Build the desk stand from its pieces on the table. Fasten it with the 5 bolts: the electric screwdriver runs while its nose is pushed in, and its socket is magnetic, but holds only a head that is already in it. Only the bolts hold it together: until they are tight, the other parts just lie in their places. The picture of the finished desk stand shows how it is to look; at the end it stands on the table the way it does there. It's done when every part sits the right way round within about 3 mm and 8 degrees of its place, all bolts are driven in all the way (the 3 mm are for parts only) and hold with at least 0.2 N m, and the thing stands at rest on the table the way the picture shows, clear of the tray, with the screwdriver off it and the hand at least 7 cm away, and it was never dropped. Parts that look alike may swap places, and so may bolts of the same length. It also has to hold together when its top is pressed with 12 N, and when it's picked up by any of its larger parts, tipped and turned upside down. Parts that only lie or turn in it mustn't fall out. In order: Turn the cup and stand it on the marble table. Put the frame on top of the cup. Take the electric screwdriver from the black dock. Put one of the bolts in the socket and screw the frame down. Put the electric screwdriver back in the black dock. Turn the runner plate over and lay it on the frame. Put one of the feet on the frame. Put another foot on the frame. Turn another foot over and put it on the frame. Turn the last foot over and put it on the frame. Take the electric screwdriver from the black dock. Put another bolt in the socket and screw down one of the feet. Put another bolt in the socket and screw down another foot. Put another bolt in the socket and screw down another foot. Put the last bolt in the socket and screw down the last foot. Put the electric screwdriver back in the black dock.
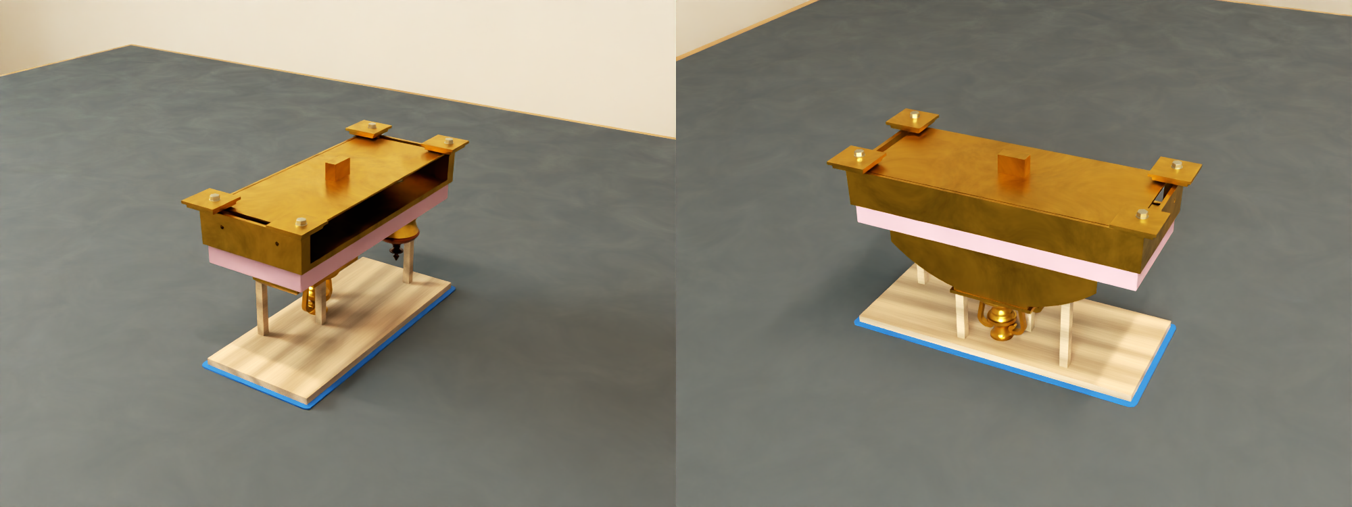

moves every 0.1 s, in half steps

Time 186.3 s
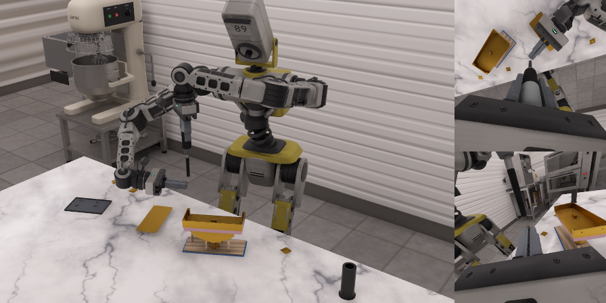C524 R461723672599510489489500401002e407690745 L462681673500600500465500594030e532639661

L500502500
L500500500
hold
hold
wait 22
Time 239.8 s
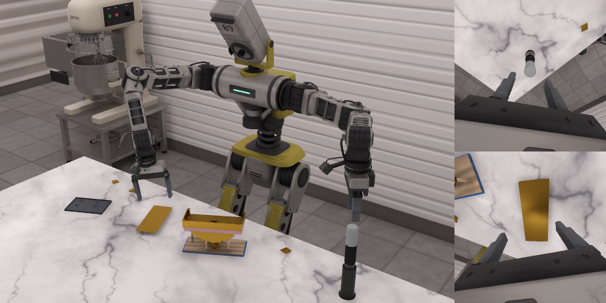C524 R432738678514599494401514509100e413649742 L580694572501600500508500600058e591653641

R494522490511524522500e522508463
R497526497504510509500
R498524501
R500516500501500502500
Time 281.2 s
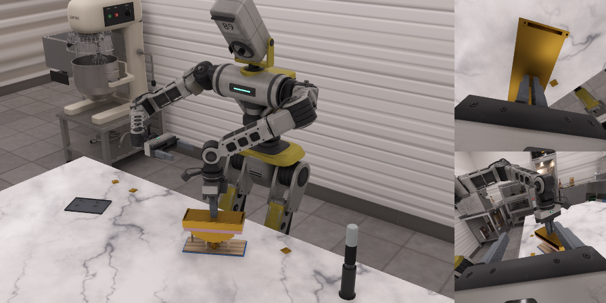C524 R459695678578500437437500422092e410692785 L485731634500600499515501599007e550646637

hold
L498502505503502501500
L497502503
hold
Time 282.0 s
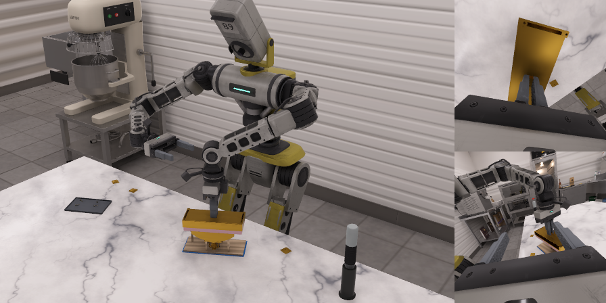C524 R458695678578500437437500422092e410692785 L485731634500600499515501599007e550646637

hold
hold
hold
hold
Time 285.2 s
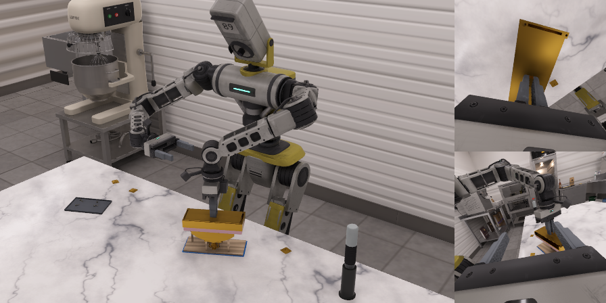C524 R458695678578500437437500422092e410692785 L484730634500600499515501599007e550646637

L501504502
L501504502498500501500
L503504501
L504504500498500501500
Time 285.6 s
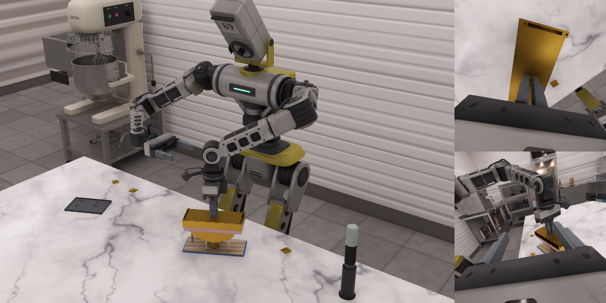C524 R458695678578500437437500422092e410692785 L484731634500600498516502599007e550646637

L502504499
L499504498
L497504499
L496502500
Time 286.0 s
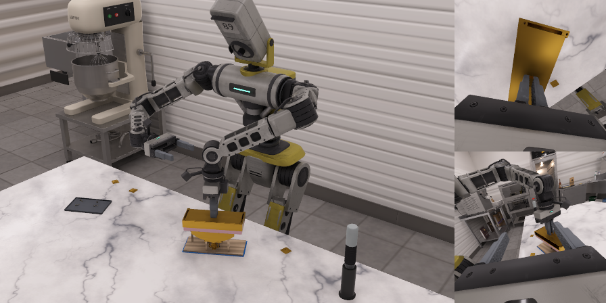C524 R459695678578500437437500422092e410692785 L485731634499600498516502599007e551646637

L494502500
hold
hold
hold
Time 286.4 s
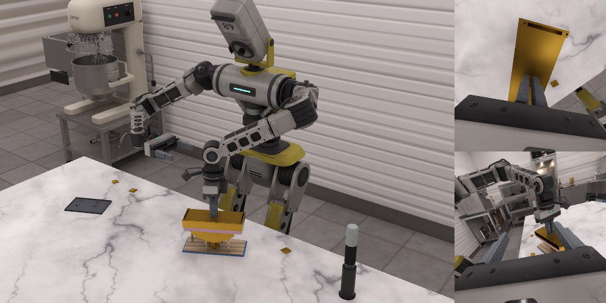C524 R459695678578500437437500422092e410692785 L485731634499600498515502599007e550646637

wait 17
L496502500
L498502501500500500500
L499502503
L500502506
L499502507502500499500
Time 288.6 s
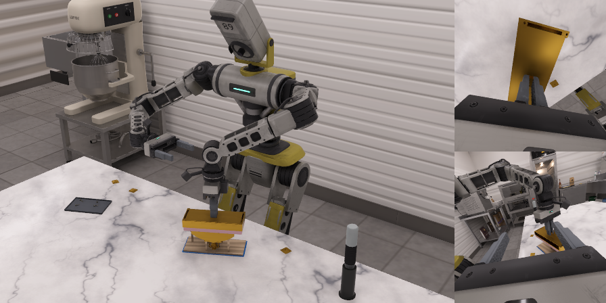C524 R458695678578500437437500422092e410692785 L485731635499600498515502599007e551646637

L498504505503500497500
L495502504
L494502502
hold
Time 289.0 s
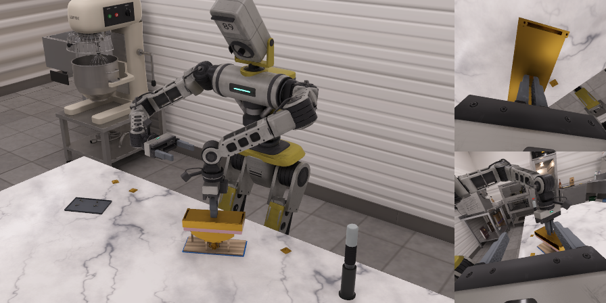C524 R459695678578500437437500422092e410692785 L485731634501600499515501599007e550646637

L493500503499500498500
hold
L493502503500500500500
L495502504501500502500
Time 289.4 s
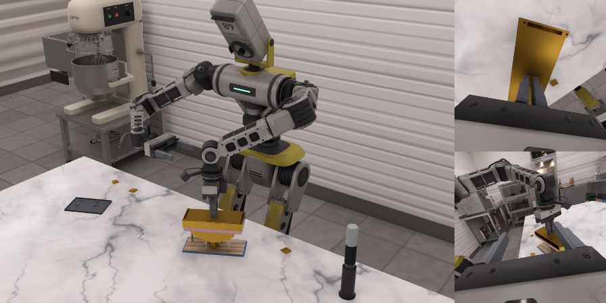C524 R459695678578500437437500422092e410692785 L485731634502600499515501599007e549646637

L495504504501498504500
L496502506
L496502506501502504500
hold
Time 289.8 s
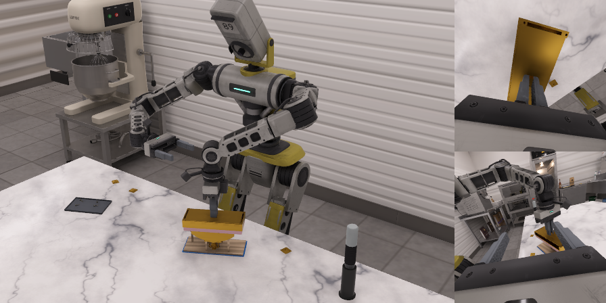C524 R458695678578500437437500422092e410692785 L485731635500600499515501599007e550646637

L496504501
L497504499
L497504499501504502500
L497504499501502502500
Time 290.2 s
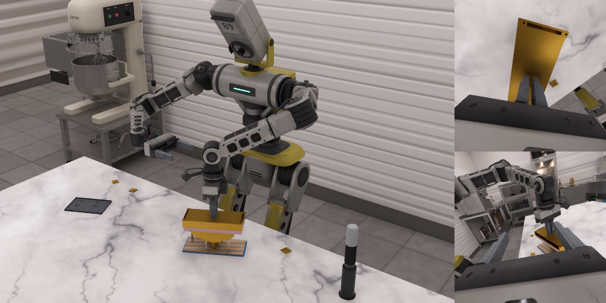C524 R458695678578500437437500422092e410692785 L485731635500600500516500599007e551647637

L498502501500500500500
L500504500
L500504500500498500500
hold
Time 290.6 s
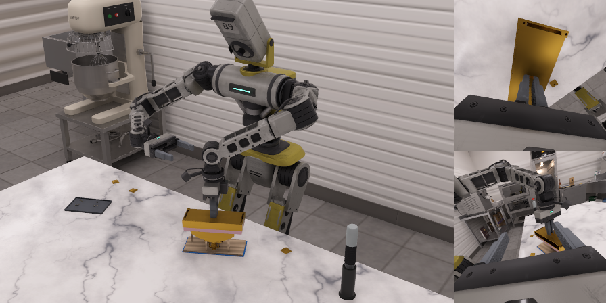C524 R458695678578500437437500422092e410692785 L485731635500600500516500599007e551647637

hold
hold
hold
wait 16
L500502500
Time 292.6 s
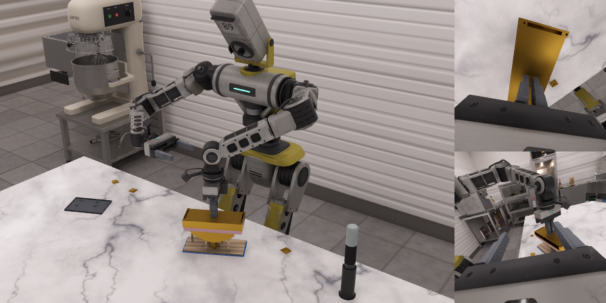C524 R458695678578500437437500422092e410692785 L485731634500600500515500599007e551647637

L500502500500500500514
L500502500500500500513
hold
hold
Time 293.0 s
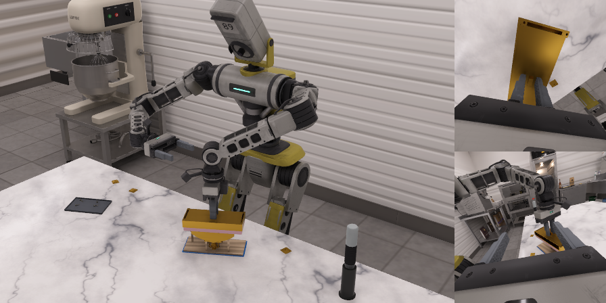C524 R458695678578500437437500422092e410692785 L485731634500600500515500599020e551647637

L500498500500500500540
L498492501500500500540
L498482501500500500535
L502466499
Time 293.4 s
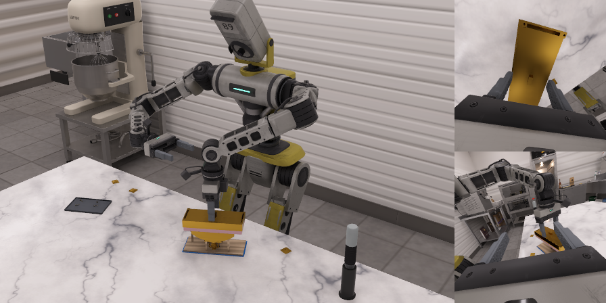C524 R458695678578500437437500422092e410692785 L484729635500600500515500599070e551646637

L507452497
L514450497e521470504
L521458498
L519468499
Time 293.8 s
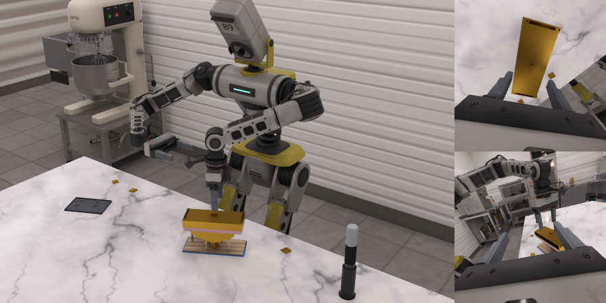C524 R458695678578500437437500422092e410693785 L488719634500600500515500599070e555641638

L513478499
L506488500
L502494499
hold
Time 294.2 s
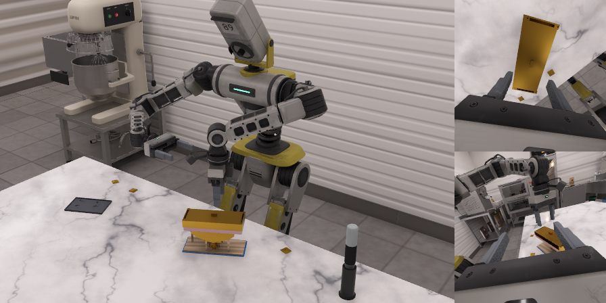C524 R458695678578500437437500422092e410693785 L489716634500600500515500599070e558639638

L499498498
hold
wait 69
L502500499500500500474
L513496499500496500500
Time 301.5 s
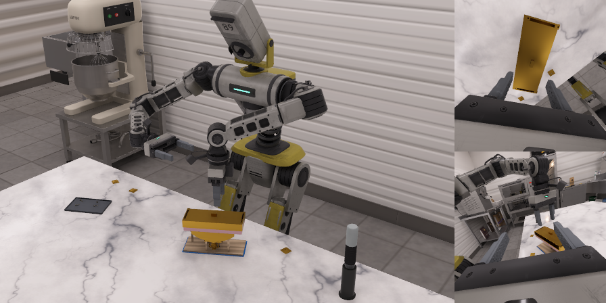C524 R458695678578500437437500422092e410693785 L489716634500600500515500599052e558639638

L525492497500492500500
L547486494500486500500
L568482492500480500500
L586486489500476500500
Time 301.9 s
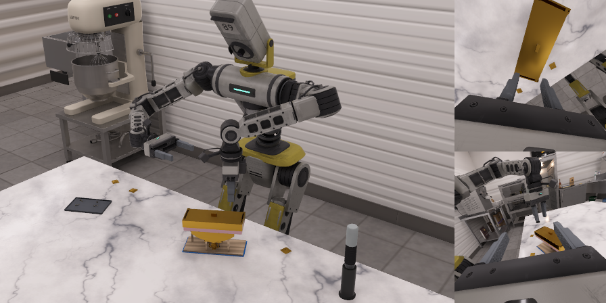C524 R458695678578500437437500422092e410693785 L501713632500600500503500600044e568638638

L598494487500474500500
L599498484499472498500e600528518
L597502485499470498500
L592520487502470499500e588546525
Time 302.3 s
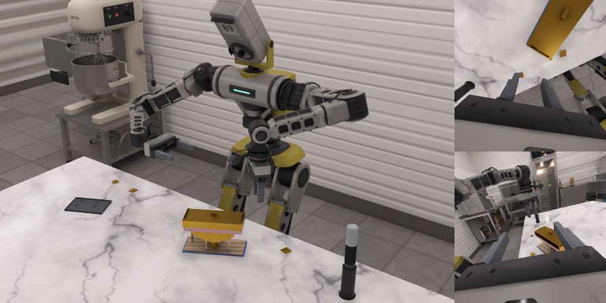C524 R458695678578500437437500422092e410693785 L522713629499600499481501598044e590643642

L585540487502468499500
L572564491499468498500
L553582494499470498500e536544516
L542590496499472498500
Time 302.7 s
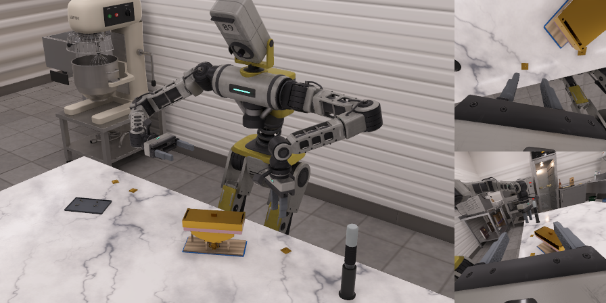C524 R458695678578500437437500422092e410693785 L535725627500600500462500592044e602653647

L535592495500472500500
L526586496500476500500
L520576496500480500500
L512558497500488500500
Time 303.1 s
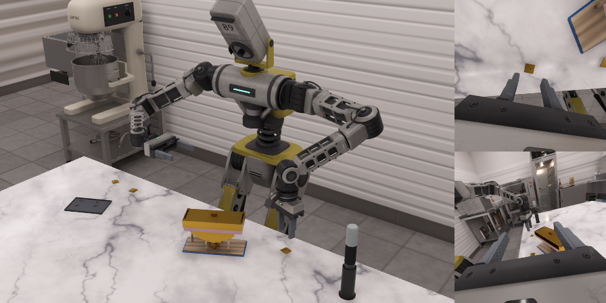C524 R458695678578500437437500422092e410693785 L542746627500600500444500583044e603658647

L504538500
L501520502
L500512500
L500506500
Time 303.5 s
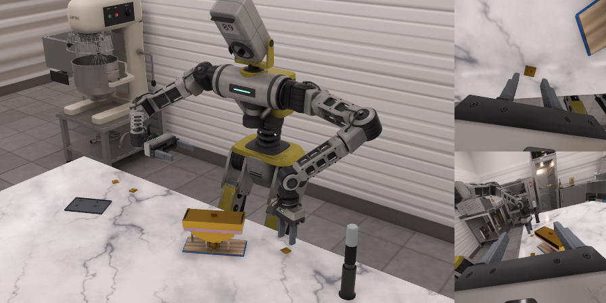C524 R458695678578500437437500422092e410693785 L542750627500600500444500583044e602659646

L500504500
hold
hold
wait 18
L500508500
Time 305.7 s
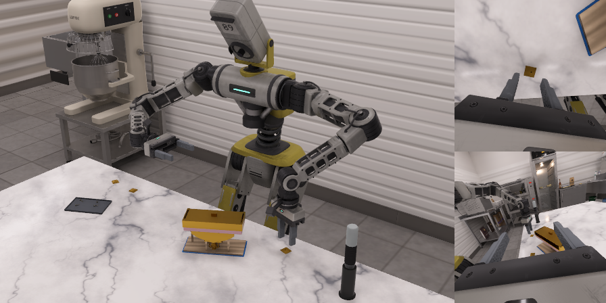C524 R458695678578500437437500422092e410693785 L542750627500600500444500583044e601659646

L500520500
L499530498
L499534498e490518496
L497530499498498501500
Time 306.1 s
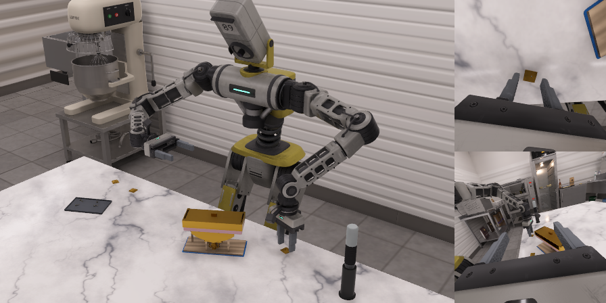C524 R458696678578500437437500422092e410693785 L542757627500600500444500583044e599662645

L498522501
L499514498
L501508497
L501504497
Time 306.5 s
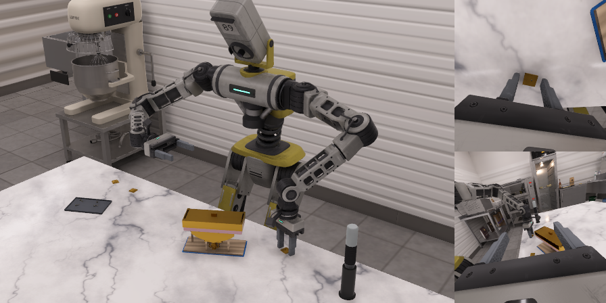C524 R458695678578500437437500422092e410693785 L542760626500600499443500582044e598663644

L500502500
hold
hold
L500500500500500500460
L500500500500500500460
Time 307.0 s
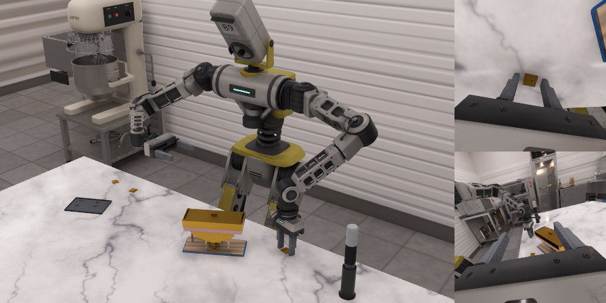C524 R458695678578500437437500422092e410693785 L542760626500600499443500582038e598663644

L500500500500500500462
hold
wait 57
L500490500
L500476500
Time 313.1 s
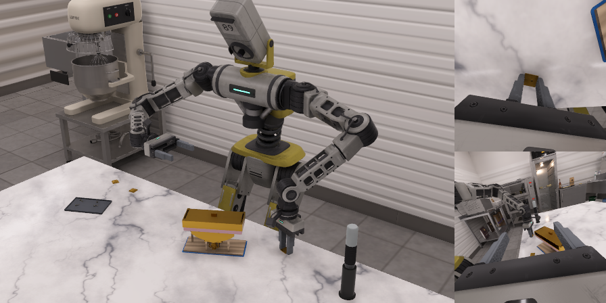C524 R458695678578500437437500422092e410693785 L542760626500600499443500582025e598663645

L496460500500504500500
L488446498500508500500
L466438496502520499500
L446436494502534499500
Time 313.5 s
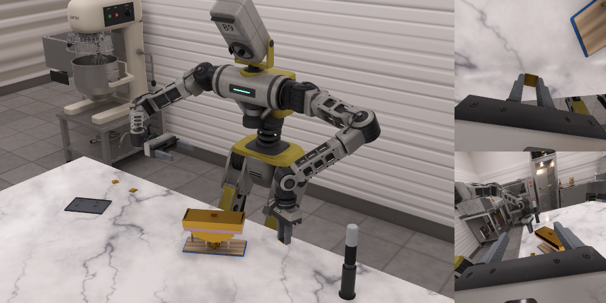C524 R459695678578500437437500422092e410693785 L538748626500600500450500586025e600660645

L431436493500542500500
L423434492500546500500
L422436493500548500500
L424438494500548500500
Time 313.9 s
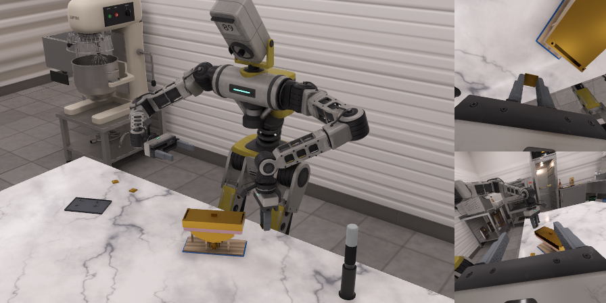C524 R458695678578500437437500422092e410693785 L525736624500600500477500597025e589656640

L431442493498544501500
L439450494498538501500
L455470496500528500500
L471490499500518500500
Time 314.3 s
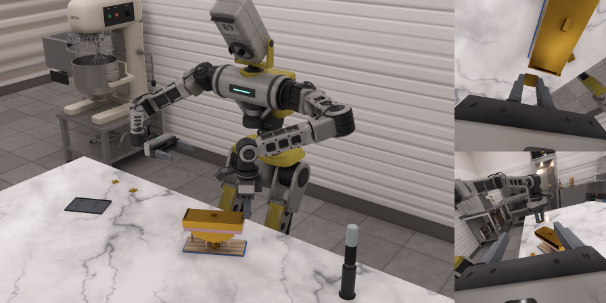C524 R458695678578500437437500422092e410693785 L510724623500600499510501599025e579653637

L484502498501510502500
L493508499
L500508500
hold
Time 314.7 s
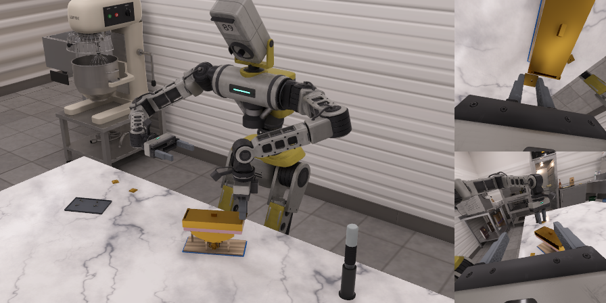C524 R458695678578500437437500422092e410693785 L507725623499600500515500599025e577653637

L502502499
hold
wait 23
L498506501
L494516500
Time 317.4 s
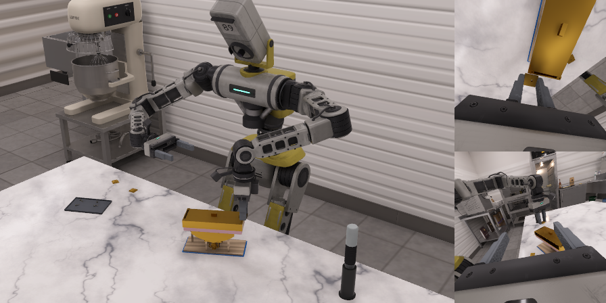C524 R458695678578500437437500422092e410693785 L508726623499600500514500599025e577654637

L491522499
L493522499
L496518500
L498512501
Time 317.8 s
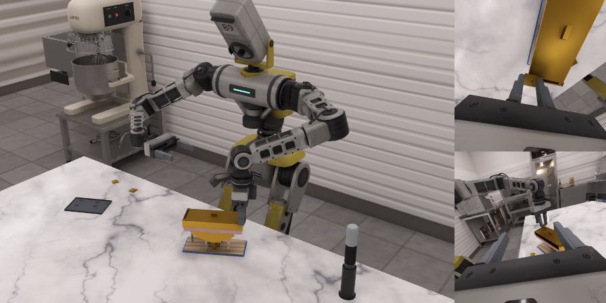C524 R458695678578500437437500422092e410693785 L506730623499600500514500599025e575655636

L498506501
L498504501
hold
hold
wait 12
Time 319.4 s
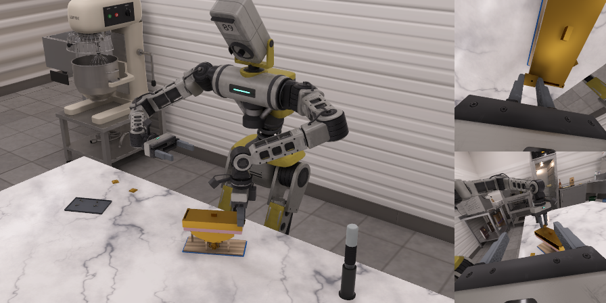C524 R458695678578500437437500422092e410693785 L506731623499600500514501599025e574656636

hold
hold
hold
hold
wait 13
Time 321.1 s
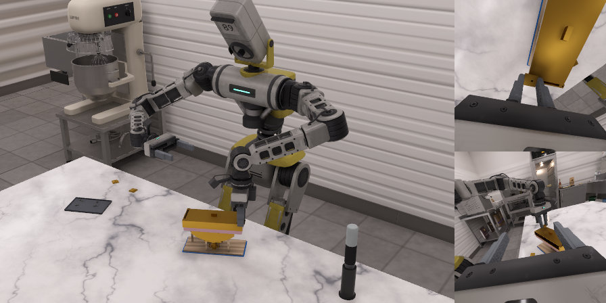C524 R458695678578500437437500422092e410693785 L506731623499600500514501599025e574656636

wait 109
L500502500500500500517
hold
hold
L500500500
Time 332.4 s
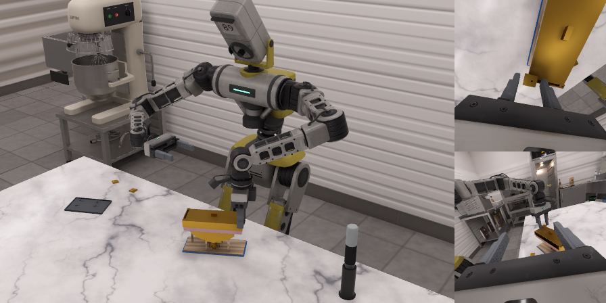C524 R458695678578500437437500422092e410693785 L506731623499600500514501599042e574656636

L500496500
L500484500
L499468503
L500450506498498501505
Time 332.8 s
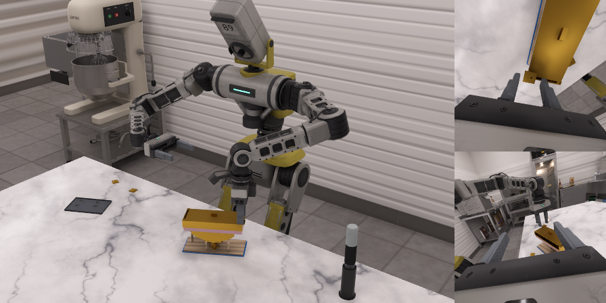C524 R458695678578500437437500422092e410693785 L506726623499600499514501599042e575655636

L501438513498492501500
L499426524499482503500e513466506
L497424540497472503497
L497440562497468503500
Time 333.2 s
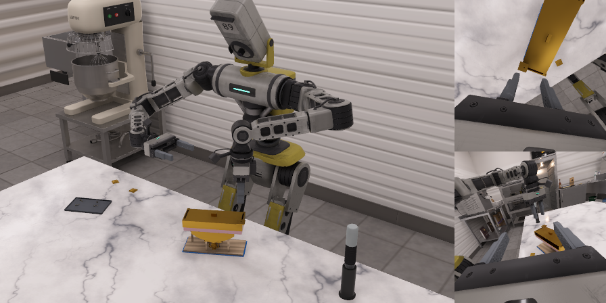C524 R458695678578500437437500422092e410692785 L505711630497600497498503600044e578648638

L497462579498466505500
L494488587499466507500
L493516585499464507500
L492548572499464507500
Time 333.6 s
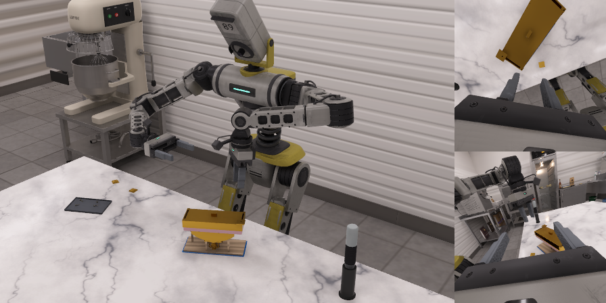C524 R458695678578500437437500422092e410693785 L504710648493600493472505596044e579646638

L494574554499464507500e478518494
L495588536500466506500
L494592524501468508500
L497594519499468509500
